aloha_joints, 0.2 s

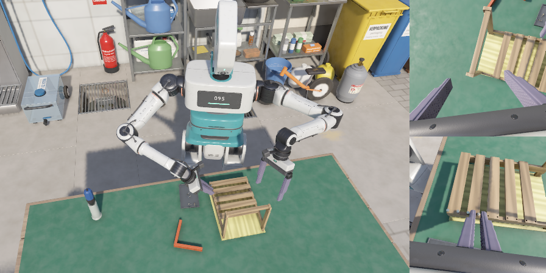R joints 57 39 -83 101 -88 55 -53, 377 -10 80, -15 60 -79, 97 25 0, 11. L joints 92 59 -83 113 -95 83 2, 489 234 280, 29 -12 -95, -77 -62 -16, 116. Torso joints 408. Base. Camera 1306 -53 1395, -71 0 -71, -5 100 4
[1.612, 1.028, -1.443, 1.981, -1.662, 1.443, 0.038, 0.90, 1.000, 0.673, -1.446, 1.762, -1.531, 0.965, -0.924, 0.09, 0.408, 0.000, 0.000, 0.000]

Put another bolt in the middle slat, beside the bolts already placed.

[1.612, 1.028, -1.443, 1.981, -1.662, 1.443, 0.038, 0.90, 1.073, 0.678, -1.465, 1.842, -1.590, 1.034, -0.786, 0.09, 0.408, 0.000, 0.000, 0.000]
